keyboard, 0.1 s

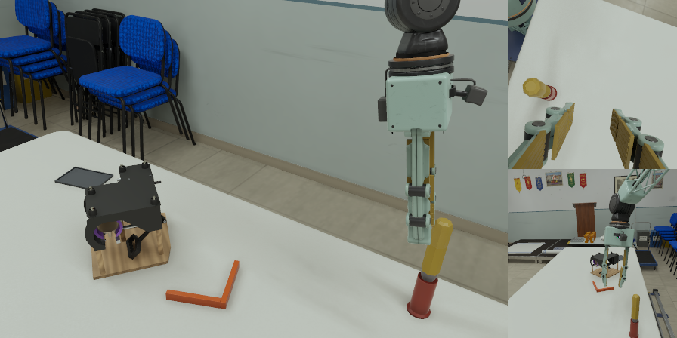R 282 414 565, 14 97 -21, -45 -13 -88, 56. Base. Camera 1461, 1 49 87, 100 -2 0

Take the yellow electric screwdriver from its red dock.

> d11 r2 w10 i2 q6 j2 z2
